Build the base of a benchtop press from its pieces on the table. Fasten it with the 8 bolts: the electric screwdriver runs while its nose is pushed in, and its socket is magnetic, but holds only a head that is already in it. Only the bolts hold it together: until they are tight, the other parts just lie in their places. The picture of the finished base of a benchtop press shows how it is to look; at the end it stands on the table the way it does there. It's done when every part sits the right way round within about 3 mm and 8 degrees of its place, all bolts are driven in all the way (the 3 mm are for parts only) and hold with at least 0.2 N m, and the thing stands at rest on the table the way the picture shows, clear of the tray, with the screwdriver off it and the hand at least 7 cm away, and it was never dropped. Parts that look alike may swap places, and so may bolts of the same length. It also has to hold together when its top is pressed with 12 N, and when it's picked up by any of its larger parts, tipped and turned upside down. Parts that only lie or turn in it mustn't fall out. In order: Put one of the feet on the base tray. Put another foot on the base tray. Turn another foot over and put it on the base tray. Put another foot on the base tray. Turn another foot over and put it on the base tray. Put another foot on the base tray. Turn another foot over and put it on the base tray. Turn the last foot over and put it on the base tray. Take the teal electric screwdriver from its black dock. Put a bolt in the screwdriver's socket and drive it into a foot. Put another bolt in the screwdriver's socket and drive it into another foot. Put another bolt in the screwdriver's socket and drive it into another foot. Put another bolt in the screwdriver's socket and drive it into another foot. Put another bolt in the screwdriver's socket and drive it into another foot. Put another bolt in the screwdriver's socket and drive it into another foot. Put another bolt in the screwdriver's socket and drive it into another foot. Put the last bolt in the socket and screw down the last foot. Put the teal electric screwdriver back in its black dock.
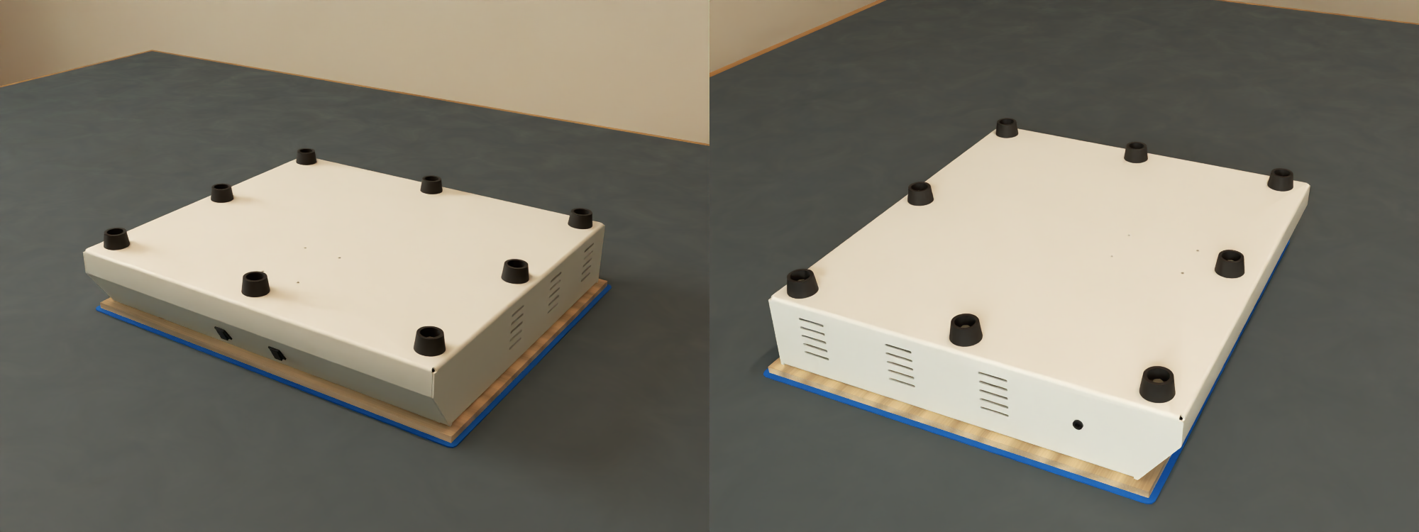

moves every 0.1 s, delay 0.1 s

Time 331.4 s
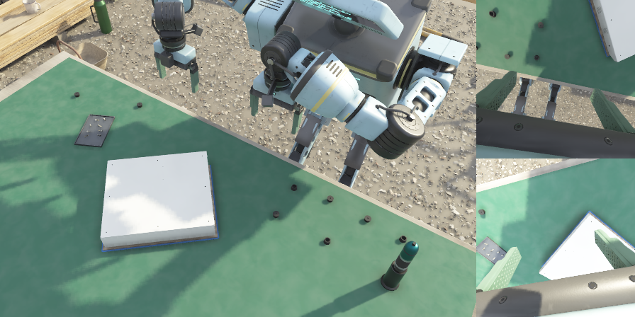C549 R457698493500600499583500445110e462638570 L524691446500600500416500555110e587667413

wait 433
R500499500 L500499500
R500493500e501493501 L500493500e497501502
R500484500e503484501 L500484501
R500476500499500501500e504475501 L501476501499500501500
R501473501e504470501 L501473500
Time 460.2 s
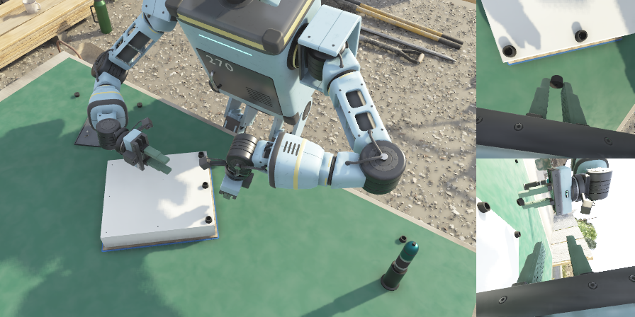C549 R453719431583500444500400500033e393719537 L491737424476595520532489594018e579679397

L473487503506505518500
L473487503506505518500e504503502
L473487503506504518500
L474487503506504518500
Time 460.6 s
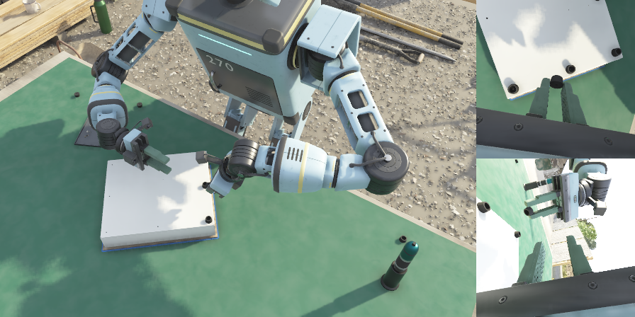C549 R453718431583500444500400500033e393719537 L479731425454583530542491590018e581680398

L474487503506505517500
L473485503506505518500
L473485504506504518500
L475486503505504517500
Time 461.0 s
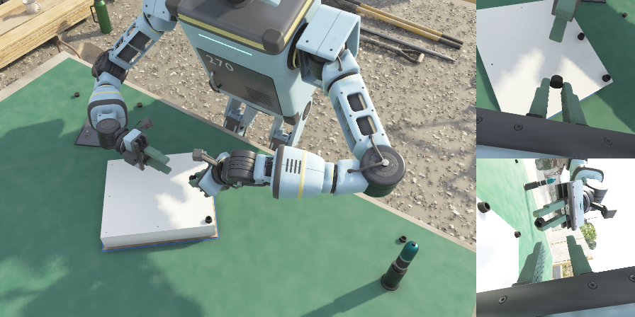C549 R453719431583500444500400500033e393719537 L468725426437566541550495586018e579686399

L478487502505504515500
L483489501504503512500
L488492501503502508500
L494495501501501505500
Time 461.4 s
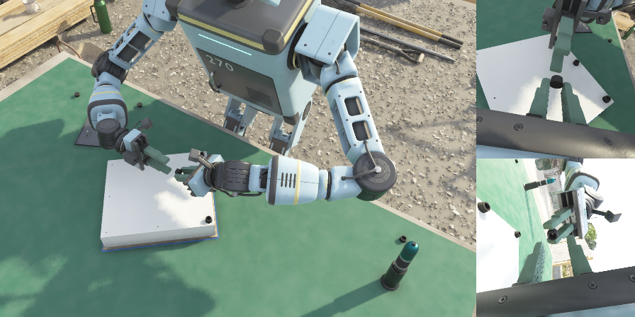C549 R453719431583500444500400500033e393719537 L461721427428551547555499584018e577691400

L498499501
hold
L500500500
hold
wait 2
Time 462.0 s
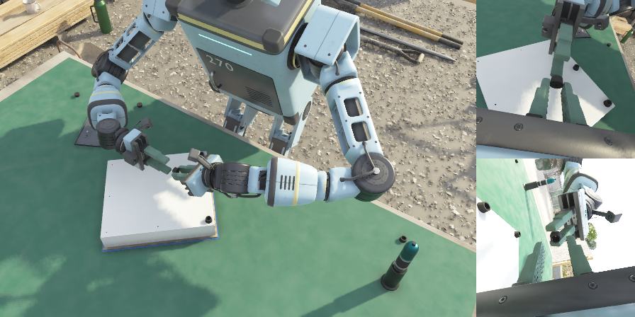C549 R453719431583500444500400500033e393719537 L460720427427550547555500584018e577691400

hold
R504501497
R509501494e502500493
R511501493
R510500494
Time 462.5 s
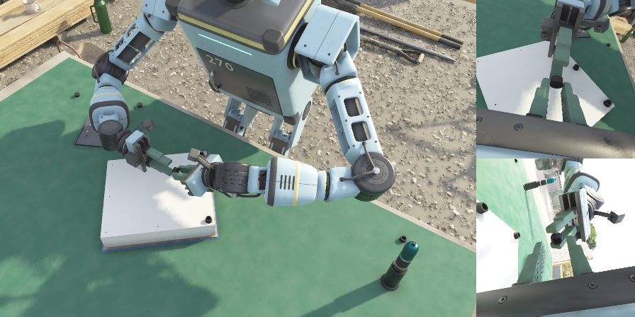C549 R456719429583500444500400500033e394719535 L460720427427550547555500584018e577691400

R508500495
R507499495
R505500497
hold
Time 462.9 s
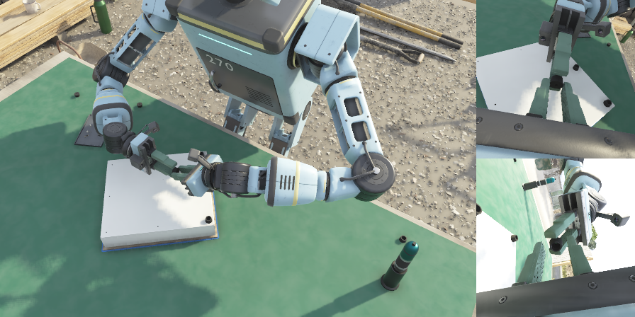C549 R459719427583500444500400500033e395720532 L460720427428550547555500584018e577691400

hold
R500500500500500500467
hold
hold
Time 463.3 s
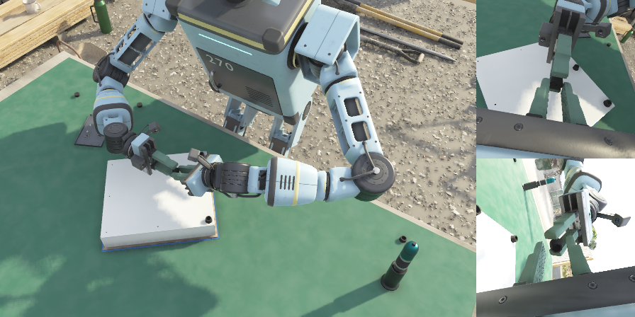C549 R459719427583500444500400500019e395720532 L460720427428550547555500584018e577691400

hold
hold
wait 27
L500500500500500500517
hold
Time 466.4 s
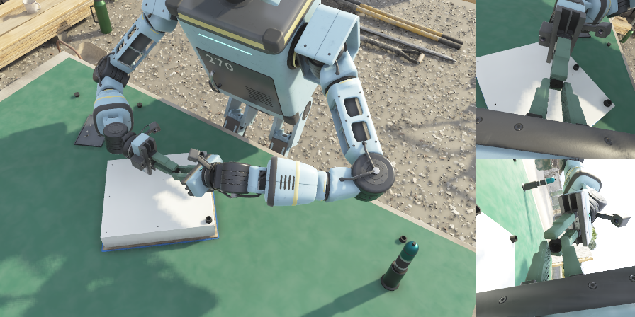C549 R459719427583500444500400500018e395720532 L460720427428550547555500584020e576691400

hold
hold
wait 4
R499500500
R493501502 L506497497
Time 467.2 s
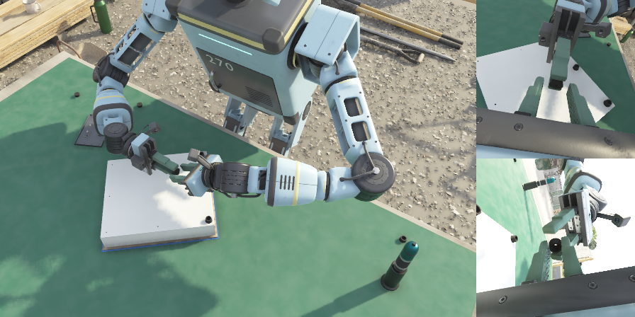C549 R459719427583500444500400500018e395720532 L460720427428550547555500584035e576691400

R484503504 L514494493
R479506504502500503500 L527496490500500499500e525489504
R478509502505500508500 L539501488498500497500
R479509499508500513500 L548505489496500494500
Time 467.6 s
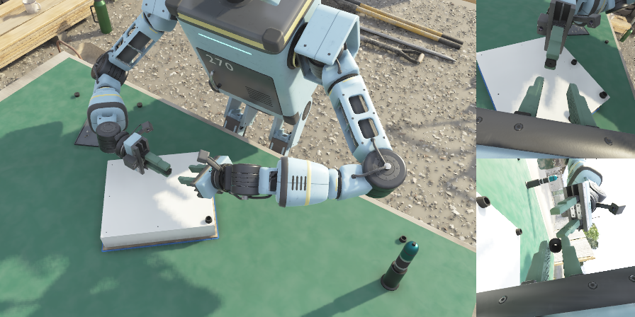C549 R451721428583506444505400497018e391717535 L471719423429552547555500584035e587687402

R481510499510500515500e475469494 L552509491495500492500
R482510499511500516500 L554512493494500491500
R481510499511500517500 L555515494494501490500
R481509498511500517500 L555516493494501490500
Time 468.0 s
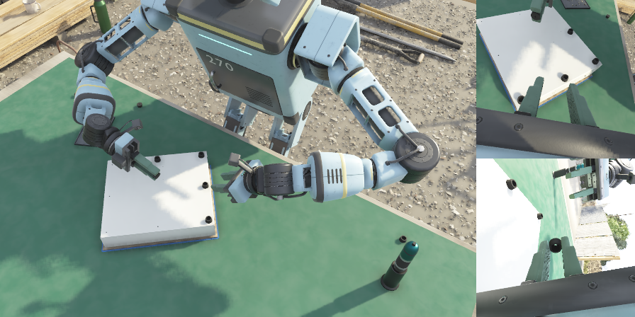C549 R443725427578533448528406482018e382704531 L494724420436565542555500584035e604680409

R481510499511500516500 L555516492494500490500
R481510499511500516500 L554515492494500491500
R480509499511500517500 L554515492494500491500
R480508499510500517500 L554514493494500490500
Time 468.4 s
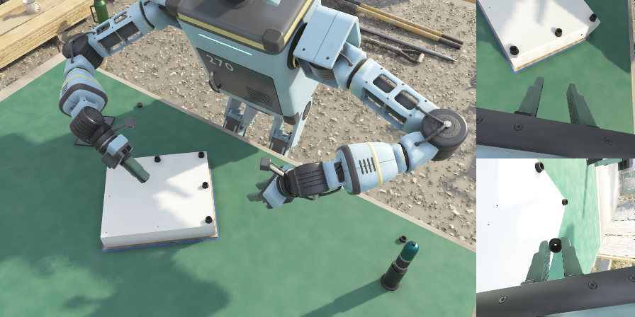C549 R435730427567559455549419467018e378694526 L517730416445576535554500584035e618670419

R481508499510500516500 L555513493494500490500
R481509499511500516500 L556513492494500490500
R480509500511500517500e499480481 L557513491494500490500
R480508500511500517500 L556513491494500490500
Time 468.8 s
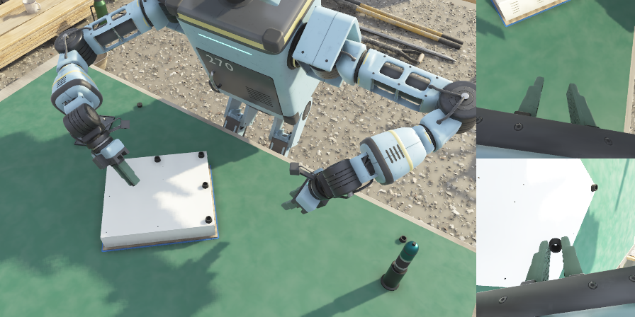C549 R427734427550580466566440456018e377686520 L541736413457586528554500584035e628659430

R480507500511500516500 L555513492494500490500e513481524
R480507500511500516500 L555513492494501490500
R480506501511500516500 L556512491494500491500
R480507502511500516500 L556513491495500491500
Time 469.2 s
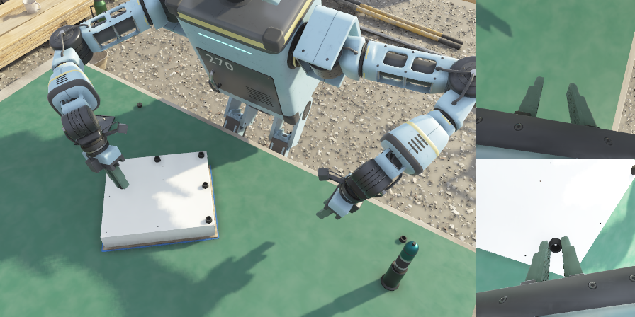C549 R418737427529594480578465448018e379679511 L565741409470593520554500584035e633650440

R479506501511500517500 L556512492494500490500
R481505500510499516500 L556512492494500490500e504487517
R483504500509499514500 L555512491494500490500
R486504501507500511500e507492486 L555513491494500490500
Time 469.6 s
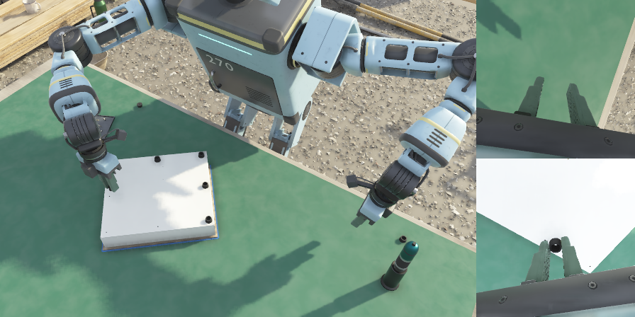C549 R410739427507600495583491446018e382676503 L589747406483598512554499584035e634645447

R490502500504500508500 L555514492493500491500
R495501500502500504500 L552514492494500491500
L547513493495500492500e501499504
R500500500 L536508494496500494500
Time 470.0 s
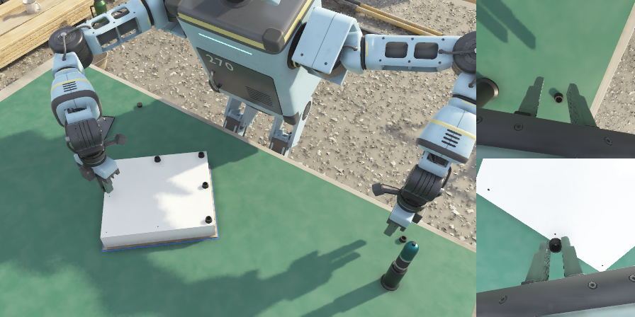C549 R407740427500600499584500445018e383674501 L609752403494600504555500584035e635642449

L526505495497500495500
L514502497498500497500
L505501499
L501500500
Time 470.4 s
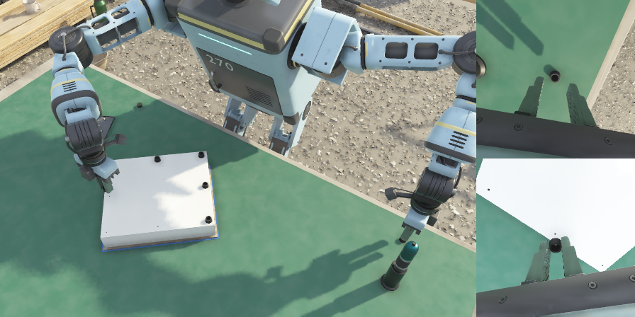C549 R407740427500600499584499445018e383674501 L618754401500600500555500584035e635642450

hold
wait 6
L500501500
R500505500 L499507500
R499511500 L499514499
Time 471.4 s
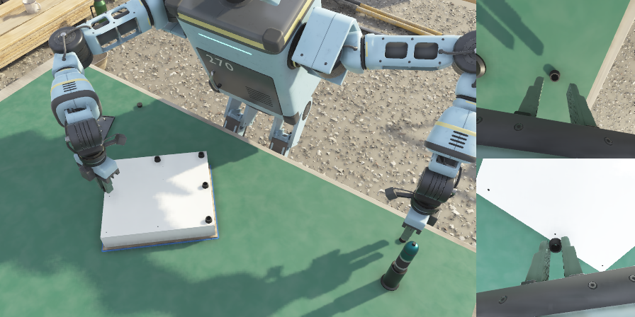C549 R407740427500600499584499445018e383674501 L618754401500600500555500584035e635642449

R500516500 L499517499
R500516499 L499515500
R501513500 L500513501
R500509501 L500511500500500500465
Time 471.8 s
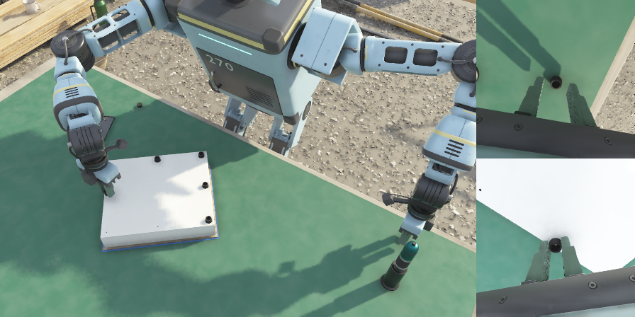C549 R407746427500600499584499445018e384678501 L618761401500600500555500584035e634646445

R500506501 L500506499
R499505500500500500514 L500502500
R499503500
R500502500
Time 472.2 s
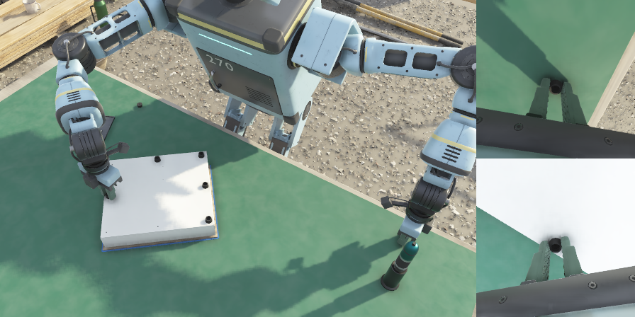C549 R407749427500600499584499445031e384679501 L618763401500600500555500584018e634647444

hold
hold
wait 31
R500499500
R499492501 L498492499
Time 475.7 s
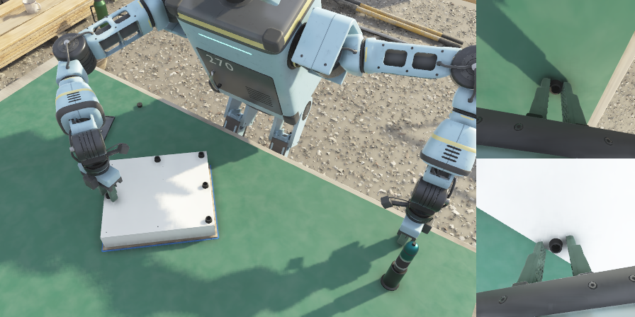C549 R407749428500600499584499445032e384679501 L618763401500600500555500584018e634647444

R498484504501500500500 L495483499
R492479515502498499500e490486511 L485474500
R486481528505495498504 L473471501
R480488539507493498500 L461471502e501495507
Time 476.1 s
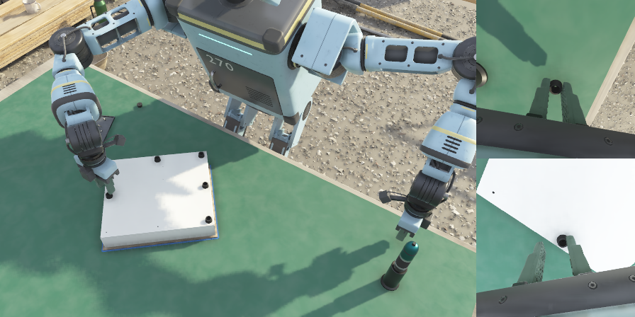C549 R404741434501600502585500448036e380674506 L611753401500600500554500584018e634642448

R477495545509491497500 L453475502
R476499548511490497500 L450480501
R477500548511490497500 L449484501
R477501548511490496500e490495529 L446488501
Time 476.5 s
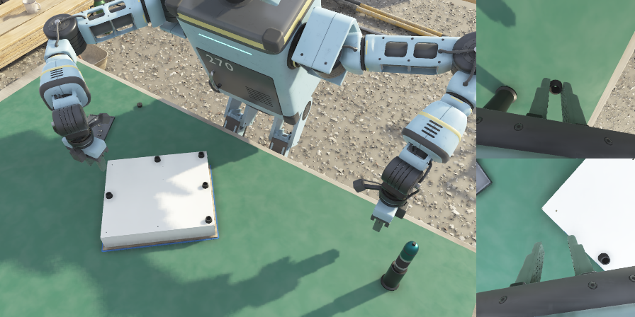C549 R394740454504599516592503461036e374673519 L590744402500600500555500584018e634644446

R476501548511490496503 L445491501
R475502548510490497500 L445492500
R476506549511490497496 L446493500
R476510548511490497500 L445494500
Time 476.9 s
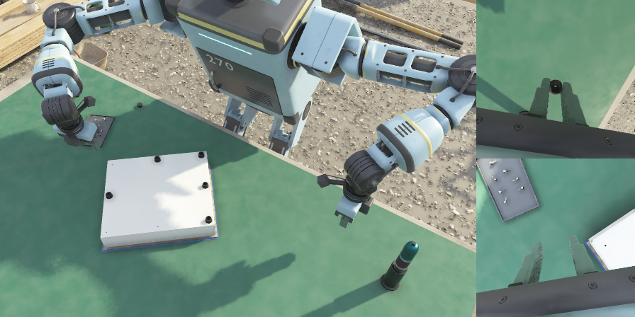C549 R384741474505595532597503476035e371671532 L567740402500600500554500584018e630654434

R477515546511490497500 L444497500
R479518541509490497500e498502518 L445499499
R482520535508492497500 L445501499
R486517525506494498500 L445501500e459535465
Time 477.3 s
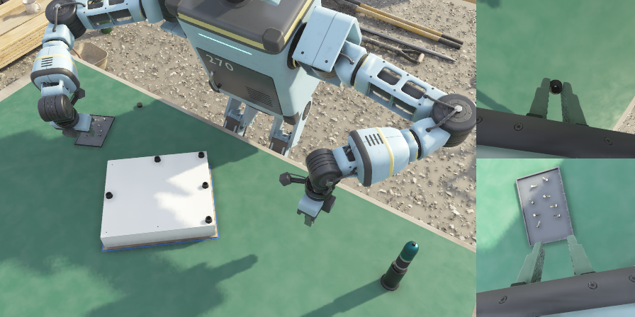C549 R375749492504589545599501490035e370673540 L543740402500600501554500584018e617671418

R491513517505496499504 L445500501
R496507508 L446500500
R499503503501499500497 L446501501
L445500501
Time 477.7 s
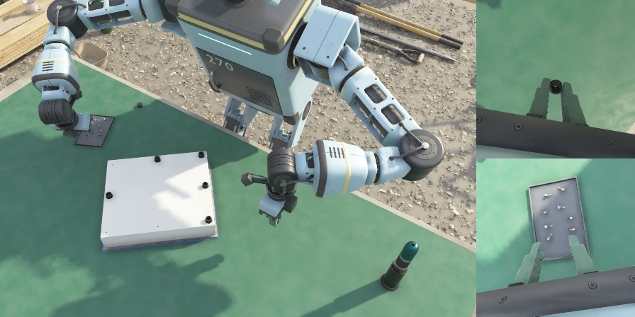C549 R372753497503587549600500494036e370674541 L520740402500600501554500584018e597684405

L445500501
L446500500
L446499500
L446499501e445506492
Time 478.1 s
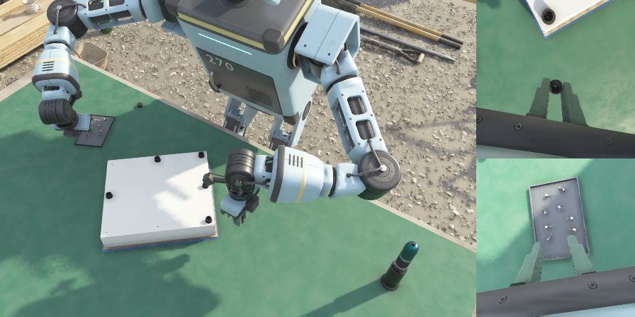C549 R372752497503587549600500494036e370674541 L496739402500600501554499584018e573691399

L445499502
L445499502
L446499502
L446499500
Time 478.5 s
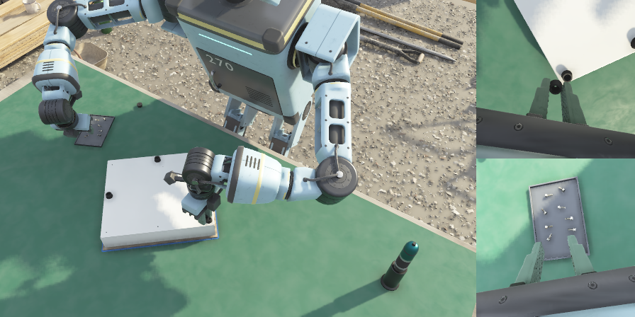C549 R372752497503587549600500494036e370674541 L476739403500600501554499584018e555692398

L447501499
L451501499
L455501500
L465500500
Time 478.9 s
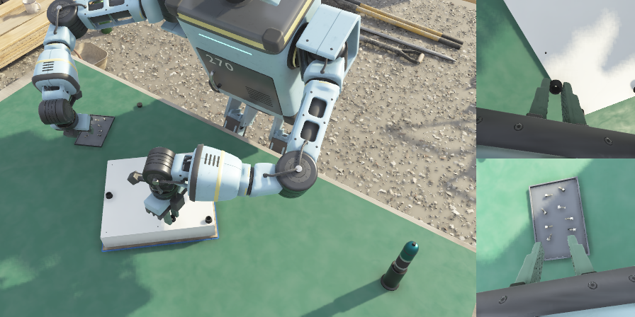C549 R372753497503587549600500494036e370674541 L454739403500600501554499584018e533692402

L476500500
L488500499
hold
hold
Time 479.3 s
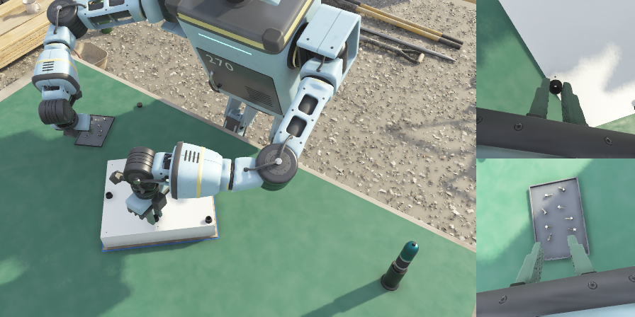C549 R372752497503587549600500494036e370674541 L445739403500600500555500584018e522690406

L500500500
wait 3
L500501500
L500506499
L501512499
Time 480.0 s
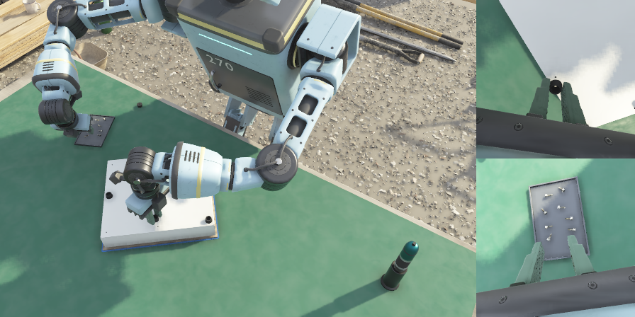C549 R372752497503587549600500494036e370674541 L445740403500600500555500584018e522690406

L501515500
L501515500
L501512500
L500508500
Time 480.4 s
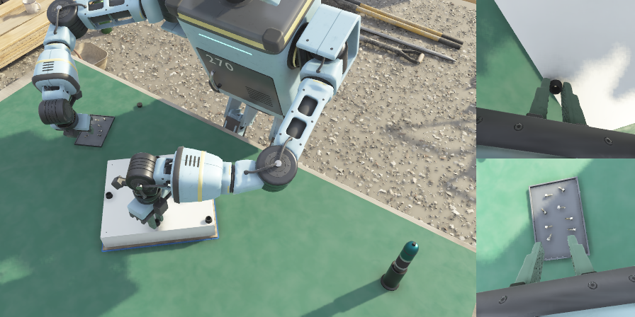C549 R372752497503587549600500494036e370674541 L445746403500600500554500584018e522693407

L500505499
L500505500500501500515
L500503500500500500514
L500501500
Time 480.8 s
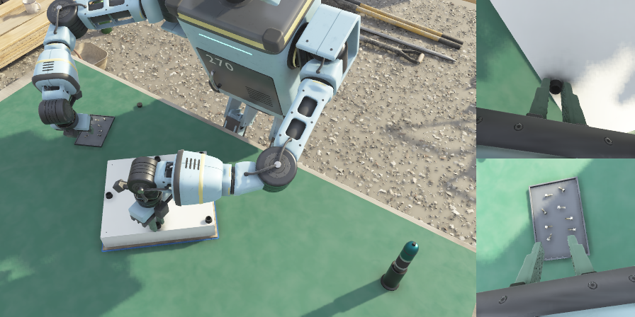C549 R372752497503587549600500494036e370674541 L445748403500600500555500584019e522694408

hold
hold
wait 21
L500497500e499495498
L500488500
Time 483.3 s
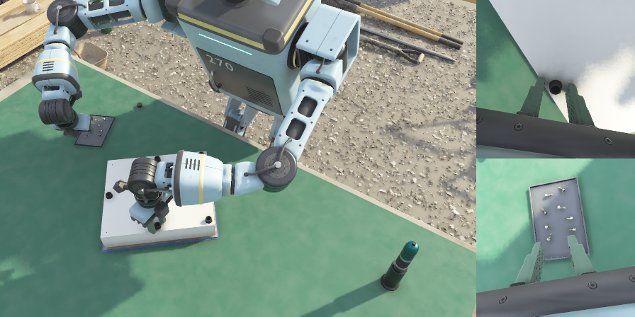C549 R372752497503587549600500494036e370674541 L445748403500600501555500584032e522693407

L500480500
L500479501
L500484501
L500492500
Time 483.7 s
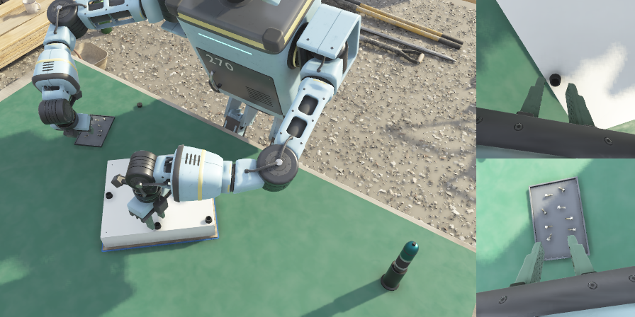C549 R372752497503587549600500494036e370674541 L445740403499600500554500584032e522690406

L500498500
hold
hold
hold
B500497496
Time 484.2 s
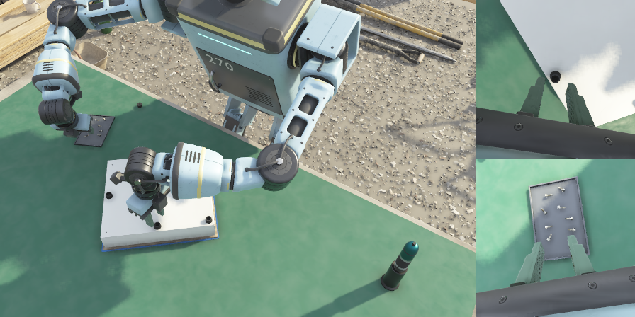C549 R372753497503587549600500494036e370674541 L445739403500600500554500584032e522689406

B499491488
B498483479
B497476471
B496471464
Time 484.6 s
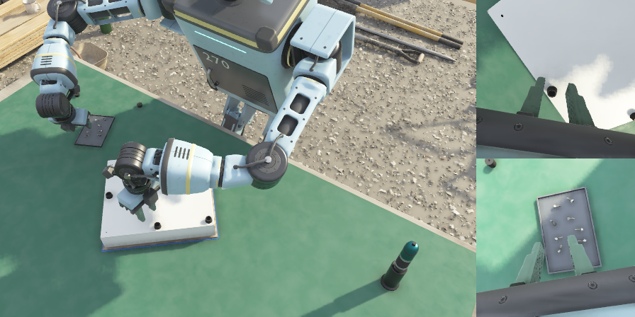C549 R367752509506587549599500488036e367674553 L434739411500600501559500581032e511689410

B496468460
B496467458
B496467458
B496469461
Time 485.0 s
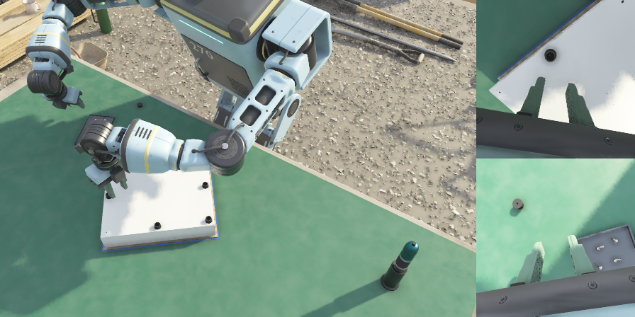C549 R355753537512587548597500476036e361674580 L410739431500600501569500573032e487689420

B497473466
B497478471
B498484479
B499491488
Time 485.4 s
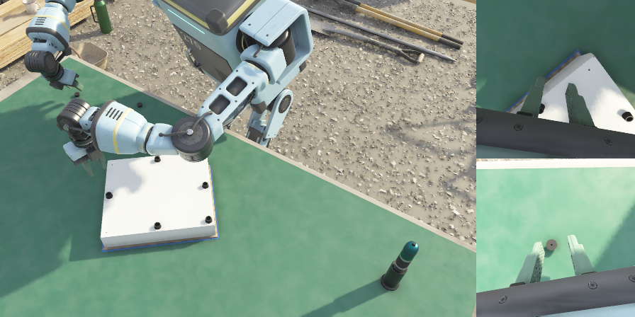C549 R350753557516587546595500468036e359674600 L395739447500600500575500566032e470689430

L501500499
hold
hold
hold
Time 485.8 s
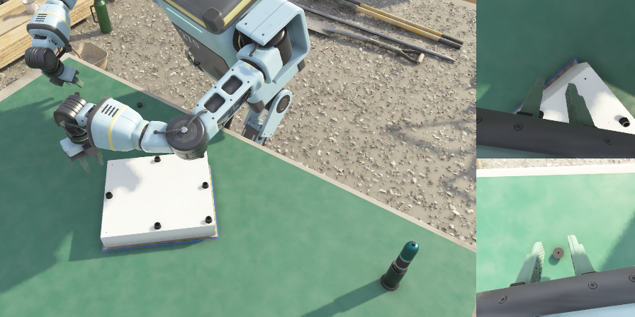C549 R350752558516587547594500467036e359674601 L395739448500600501575500566032e469689430

hold
hold
hold
hold
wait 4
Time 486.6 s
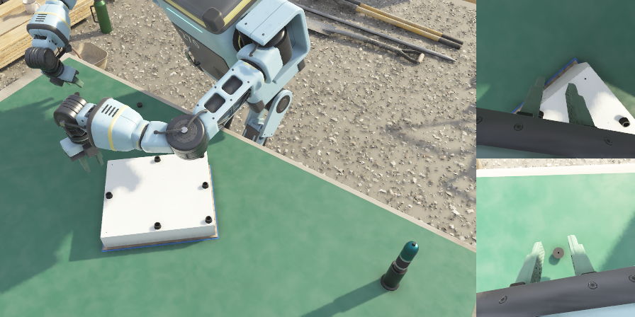C549 R349752558516587547594500467036e359674601 L394739448500600501575500566032e469689430

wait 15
R500501500
R499506499
R497511497
R496515496
R496516496
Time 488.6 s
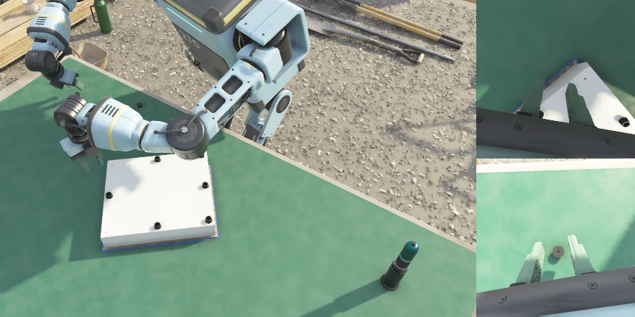C549 R348757557516587547594500467036e359676599 L394739448500600501575500566032e469689430

R498513497
R499509499
R500507499
R500507499
